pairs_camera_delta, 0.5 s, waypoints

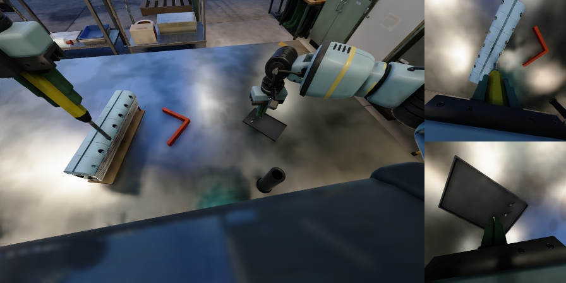R 194 -112 578, 0 51 86, -100 6 -4, 2. L -310 -90 297, 1 52 85, 99 -15 8, 30. Base. Camera 1211, 0 -52 -85

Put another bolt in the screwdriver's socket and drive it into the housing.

R: position x=-6 y=-5 z=-11 rotation rx=-0.6 ry=-0.5 rz=+1.5 grip=-2 | L: position x=+0 y=-6 z=-10 rotation rx=-0.2 ry=+0.3 rz=+0.1 grip=-29
